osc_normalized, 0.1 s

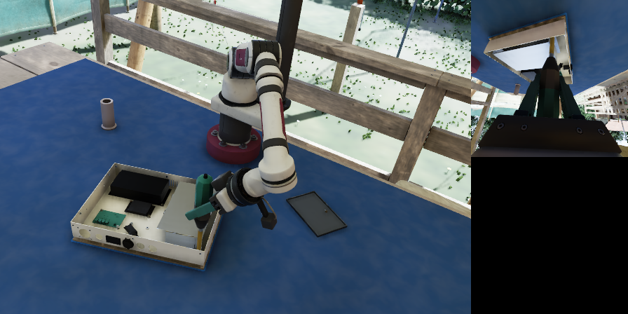R 421 169 145, -1 -67 -74, 100 -1 0, 34. Camera 969 546 768, -71 -39 -58, -54 84 9

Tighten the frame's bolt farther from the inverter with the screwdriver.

[0.001, -0.001, 0.003, 0.000, 0.000, 0.000, 1.00]
